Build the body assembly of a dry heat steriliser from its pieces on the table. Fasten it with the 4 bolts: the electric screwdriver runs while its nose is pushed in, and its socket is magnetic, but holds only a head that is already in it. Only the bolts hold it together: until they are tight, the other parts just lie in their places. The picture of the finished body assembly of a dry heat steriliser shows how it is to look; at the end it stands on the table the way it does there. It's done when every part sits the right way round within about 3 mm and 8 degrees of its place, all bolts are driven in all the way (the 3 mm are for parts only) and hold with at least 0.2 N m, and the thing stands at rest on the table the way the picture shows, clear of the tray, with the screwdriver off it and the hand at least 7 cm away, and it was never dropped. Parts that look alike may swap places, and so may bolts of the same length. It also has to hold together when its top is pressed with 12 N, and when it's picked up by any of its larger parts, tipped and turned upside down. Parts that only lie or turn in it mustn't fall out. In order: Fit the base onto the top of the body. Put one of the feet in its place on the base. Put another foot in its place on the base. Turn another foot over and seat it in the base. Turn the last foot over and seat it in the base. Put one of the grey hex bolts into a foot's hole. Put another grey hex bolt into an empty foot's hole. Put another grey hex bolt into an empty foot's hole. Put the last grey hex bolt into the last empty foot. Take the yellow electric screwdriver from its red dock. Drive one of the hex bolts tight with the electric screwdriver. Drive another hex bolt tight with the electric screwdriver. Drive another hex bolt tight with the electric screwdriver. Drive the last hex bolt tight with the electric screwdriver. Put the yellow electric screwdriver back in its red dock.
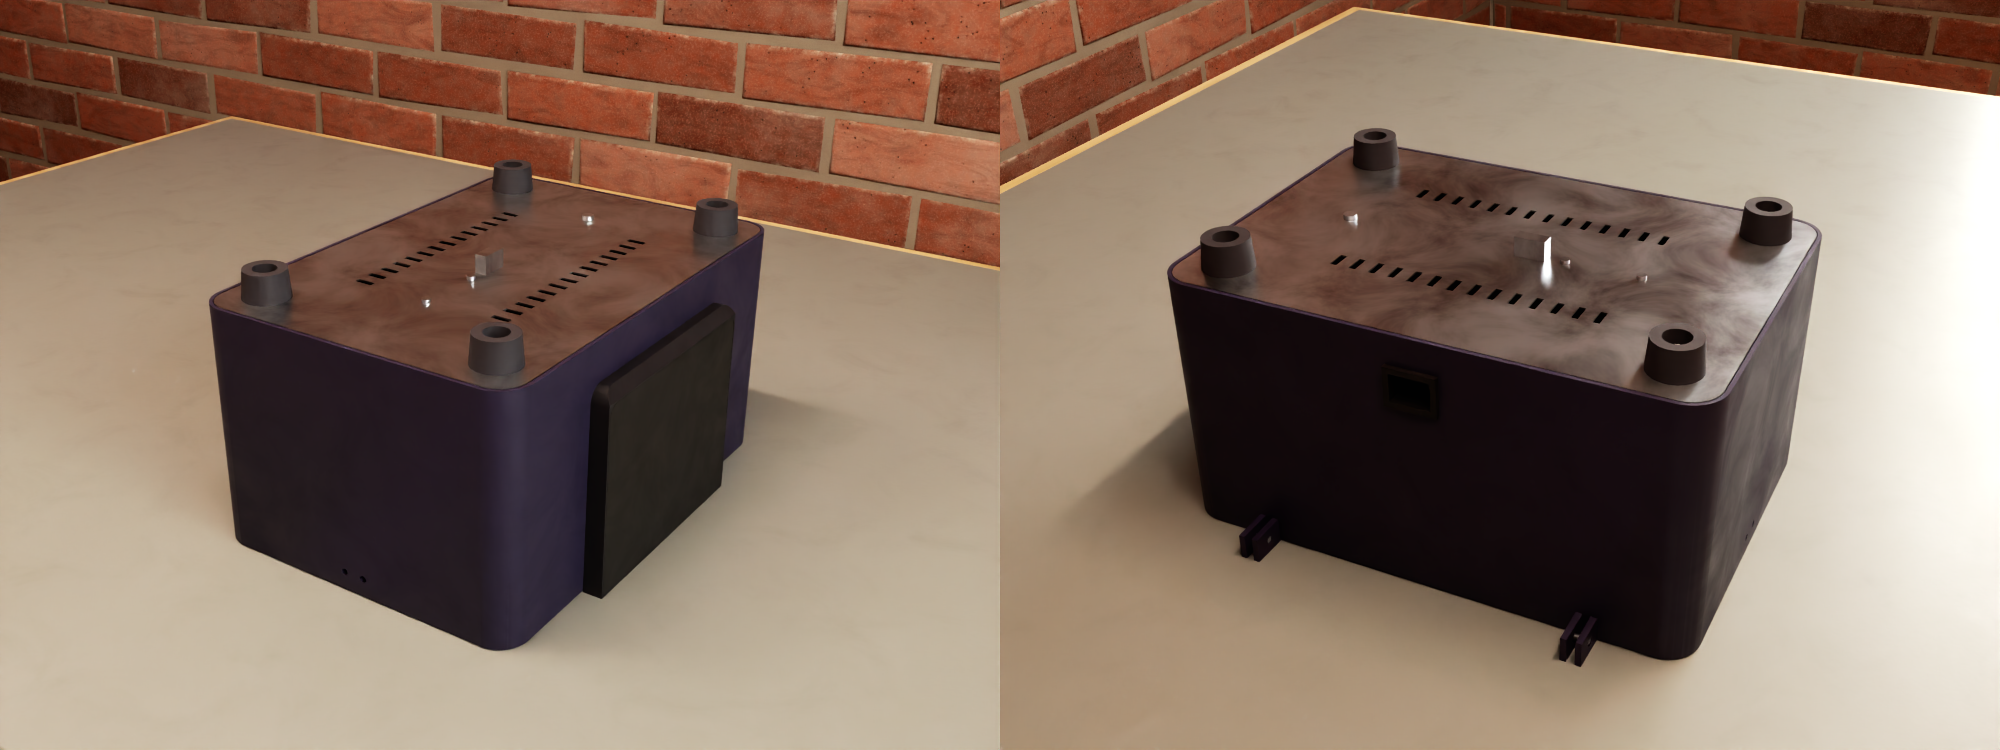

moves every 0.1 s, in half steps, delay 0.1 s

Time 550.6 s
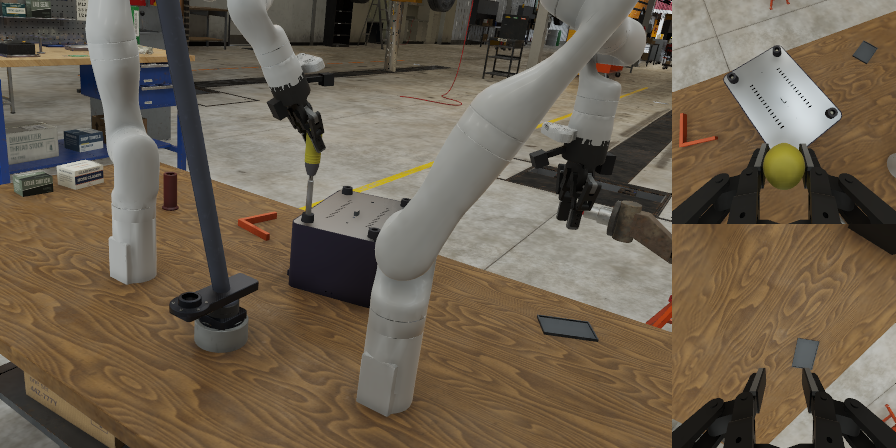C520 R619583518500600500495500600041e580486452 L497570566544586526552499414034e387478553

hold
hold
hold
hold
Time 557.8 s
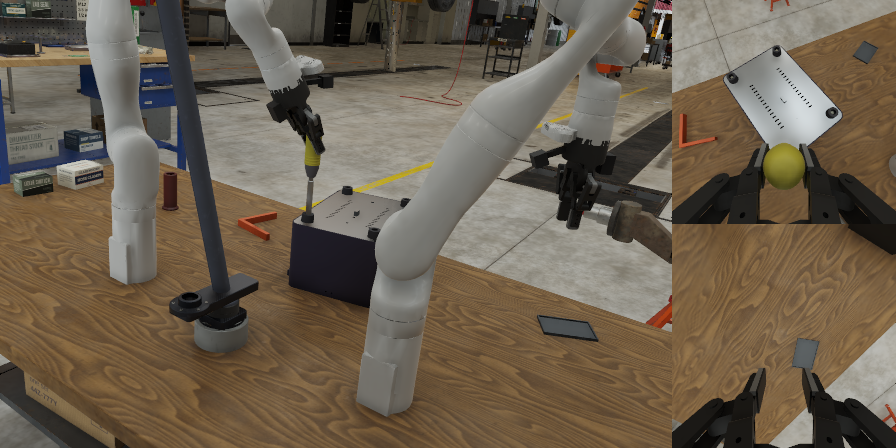C520 R619583518500600500495500600041e580486452 L497571566544586526552500414034e387478553

hold
hold
hold
hold
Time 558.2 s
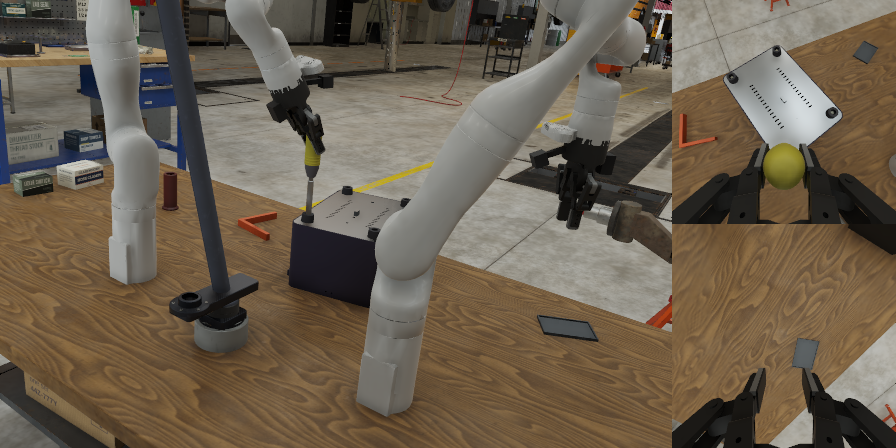C520 R619583518500600500495500600041e580486452 L497571566544586526552500414034e387478553

hold
hold
hold
hold
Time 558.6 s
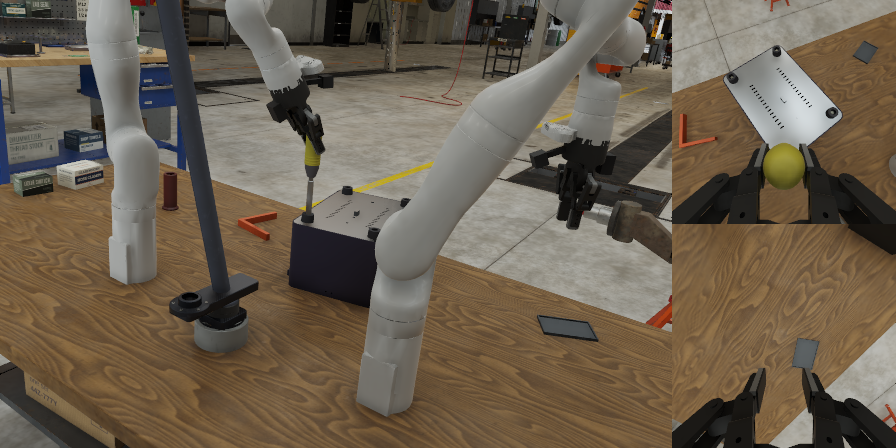C520 R619583518500600500495500600041e580486452 L497571566544586527552500414034e387478553

hold
hold
hold
hold
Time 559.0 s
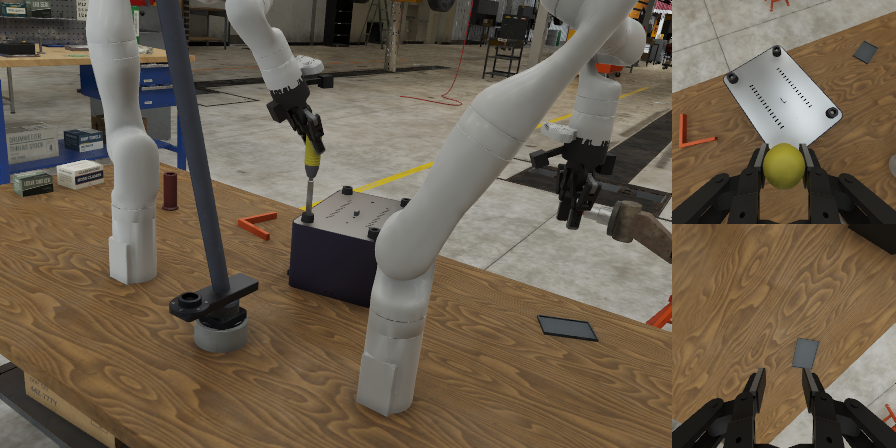C520 R619583518500600500495500600041e580486452 L497571566544586526552500414034e387478553

hold
hold
hold
hold
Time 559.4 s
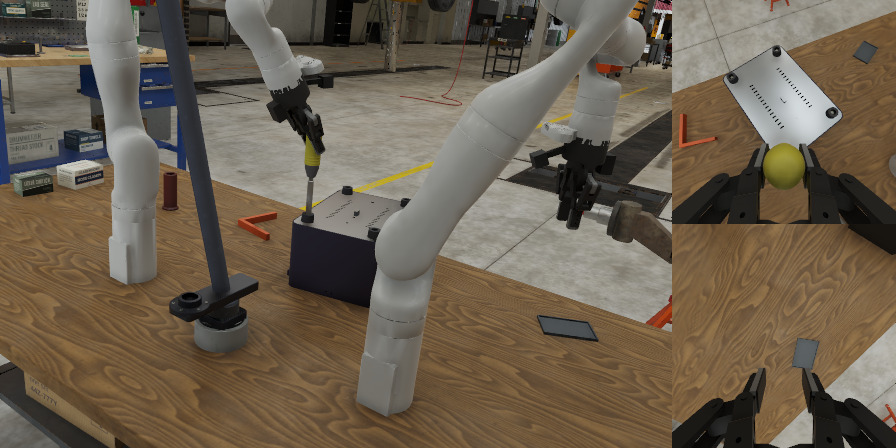C520 R619583518500600500495500600041e580486452 L497571566544586526552500414034e387478553

L499508499
L500504500
L500502500
L500502500
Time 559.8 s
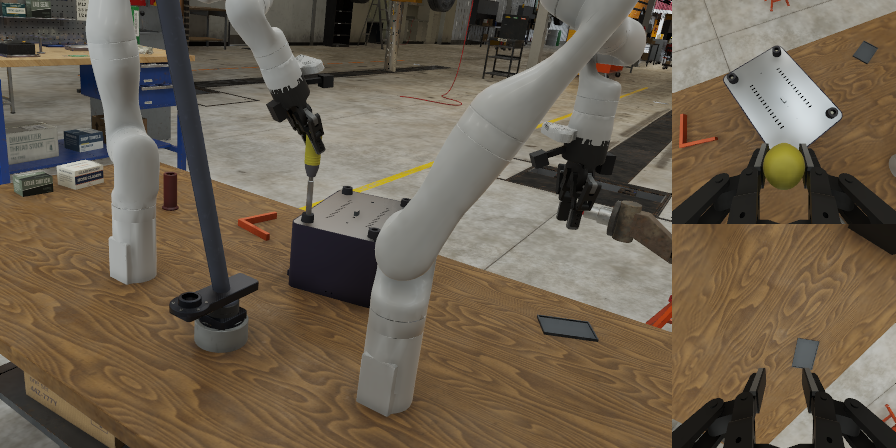C520 R619583518500600500495500600041e580486452 L497570566544586526552500414034e387478553

L500500500
L500498500
L500498500
L499498499
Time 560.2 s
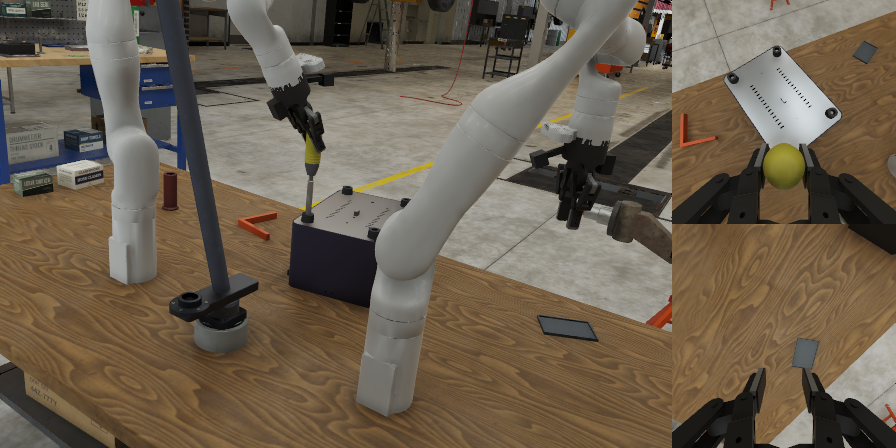C520 R619583518500600500495500600041e580486452 L497570566544586526552500414034e387478553

L499496499
L499494499
L499490499
L501488499
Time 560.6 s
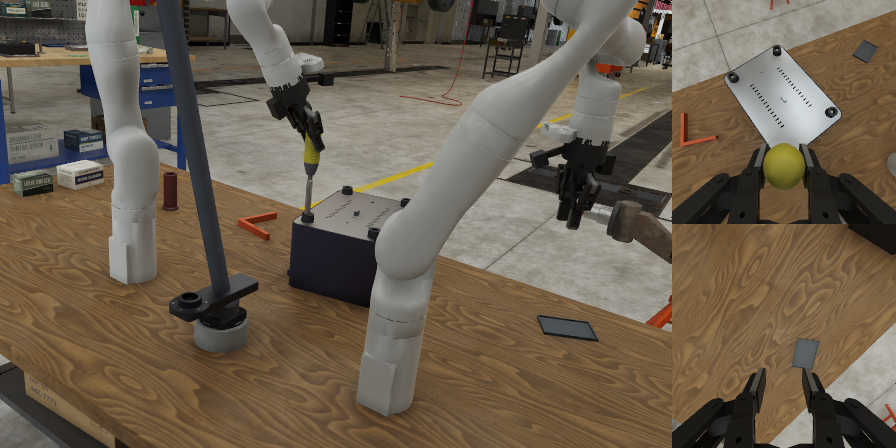C520 R619583518500600500495500600041e580486452 L497569565543587526552500414034e387478553

L503488500
L503490500
L501492501
hold
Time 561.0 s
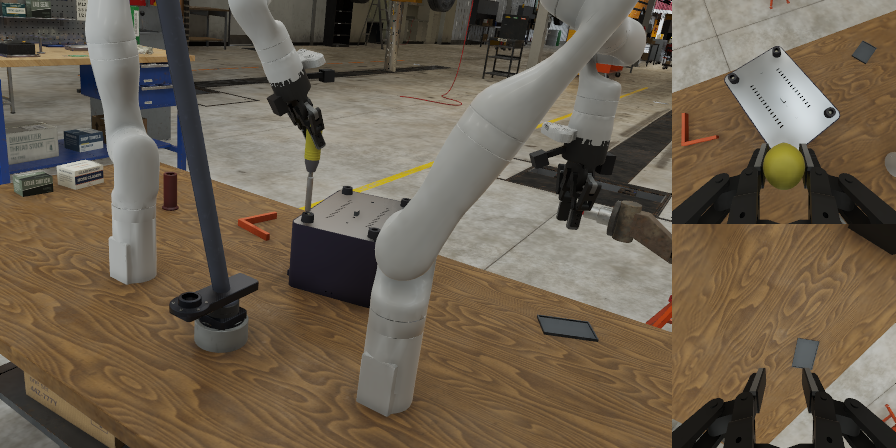C520 R619583518500600500495500600041e580486452 L497567565543587526552500414034e387478553

hold
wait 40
L501498501
L506498502
L512498505
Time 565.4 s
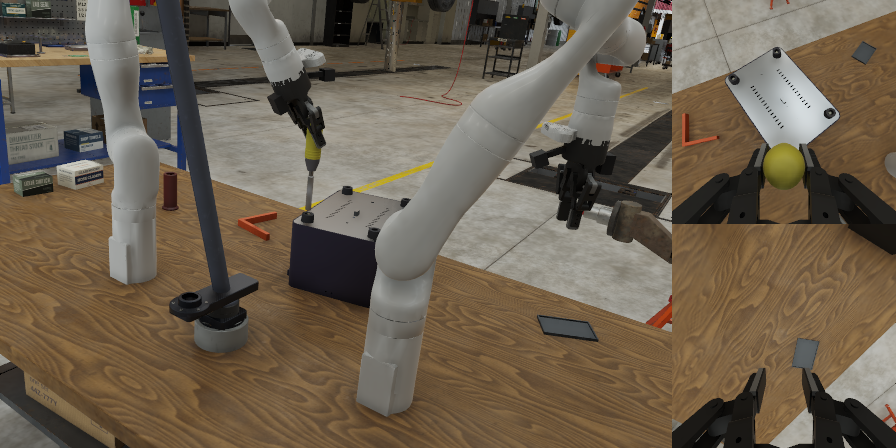C520 R619583518500600500495500600041e580486452 L498567566543586526552500414034e387478553

L519500506
L522500509
L520504507
L516508506
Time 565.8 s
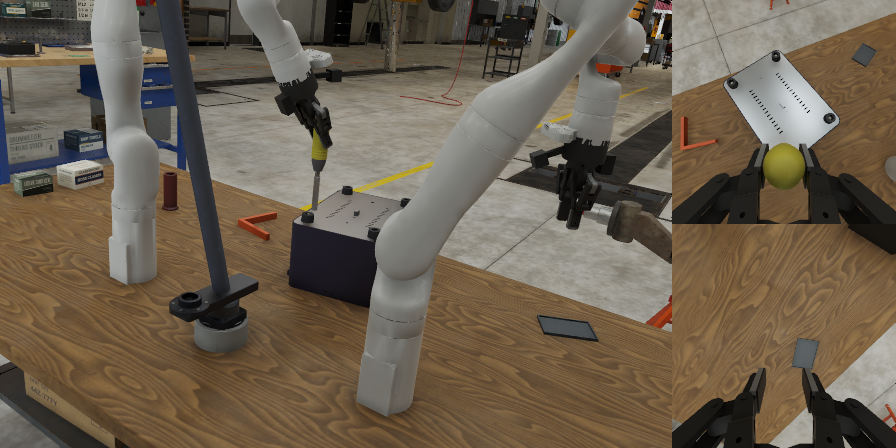C520 R619583518500600500495500600041e580486452 L502568567543587526552500414034e392477555

L509516502
L501520501
L497522500
L499516499
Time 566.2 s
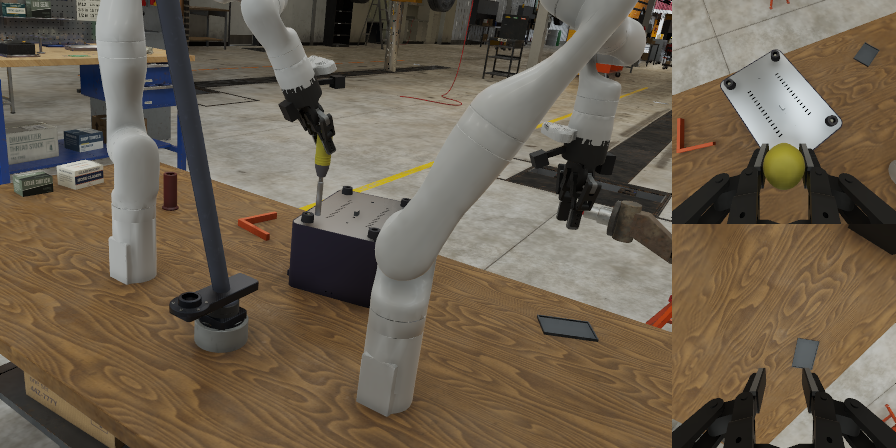C520 R619583518500600500495500600041e580486452 L503572568543586526552500414034e394477557

L497508497
L496504499
hold
L499500499
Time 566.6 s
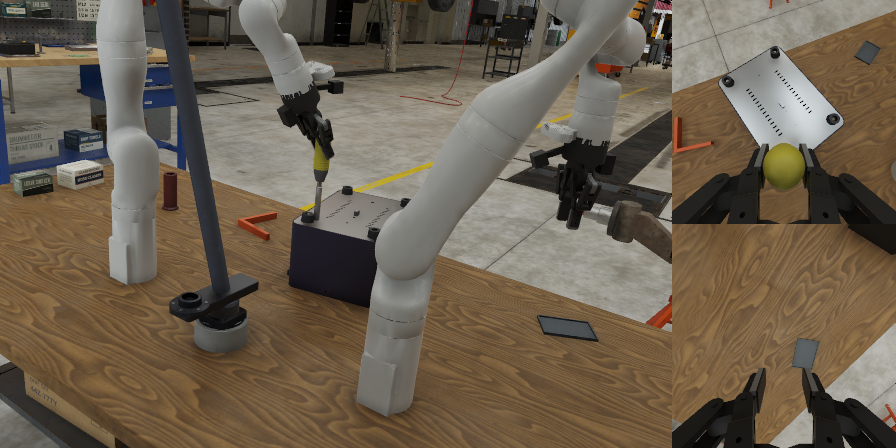C520 R619583518500600500495500600041e580486452 L502573568543586526552500414034e394477557

L499498499
hold
L497498500
hold
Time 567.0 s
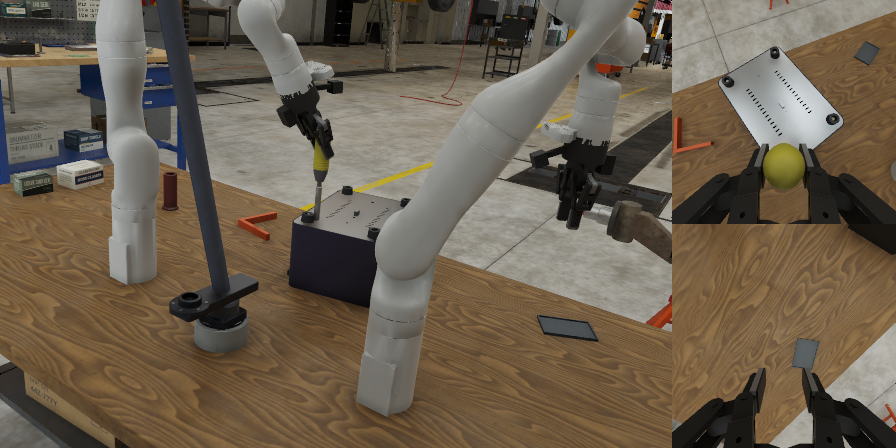C520 R619583518500600500495500600041e580486452 L502573567544586526551499414034e394477557

L497498500
L500496500
L501490501
L504484501
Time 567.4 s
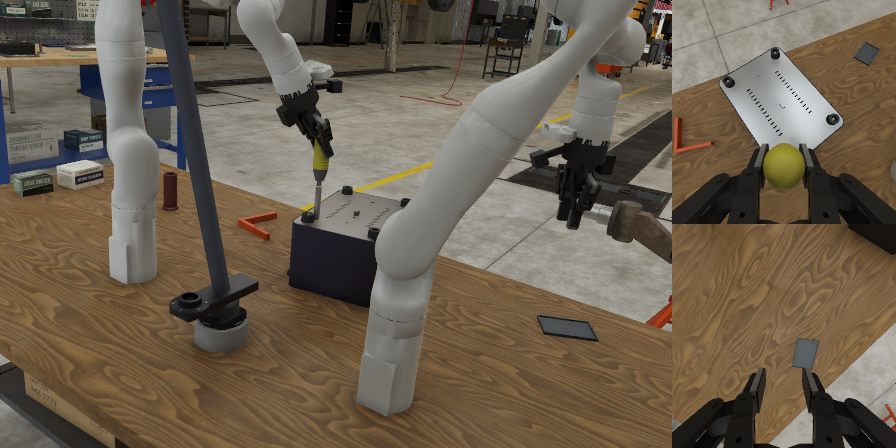C520 R619583518500600500495500600041e580486452 L502573568543586526551500414034e394477557

L503476500
L499472499
L493476496
L486484495
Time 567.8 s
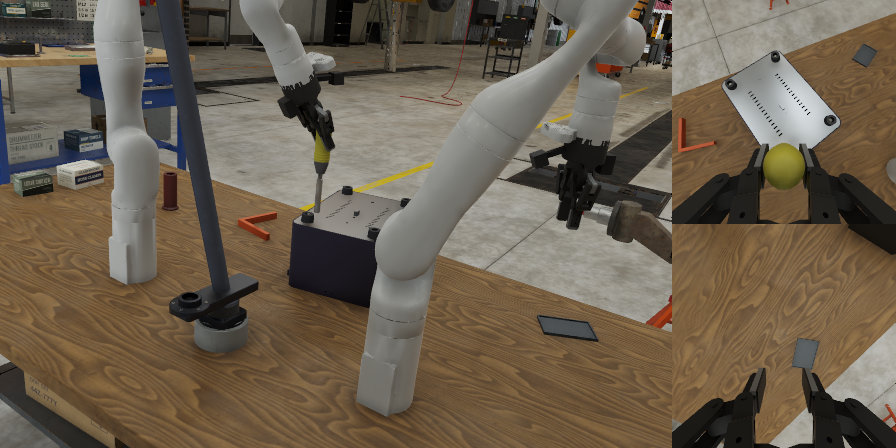C520 R619583518500600500495500600041e580486452 L502568567543587526552500414034e392477555

L480492493
L477496493
L480498493
L487496494
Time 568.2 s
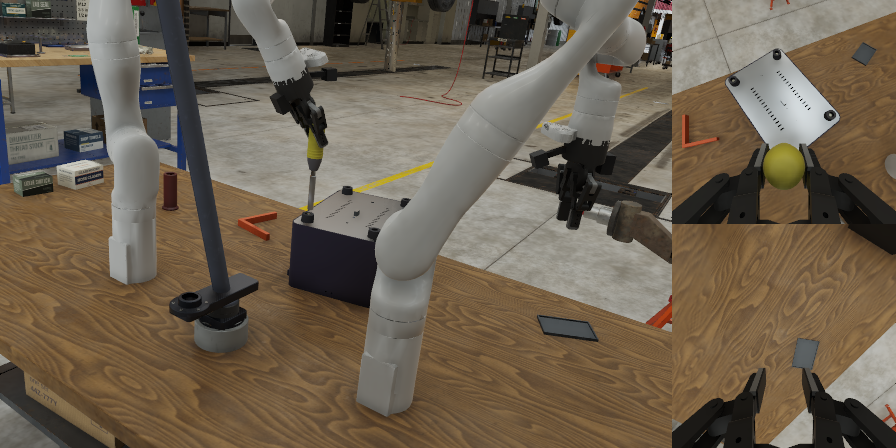C520 R619583518500600500495500600041e580486452 L498567566544586526551499414034e387478552

hold
L497498500
hold
hold
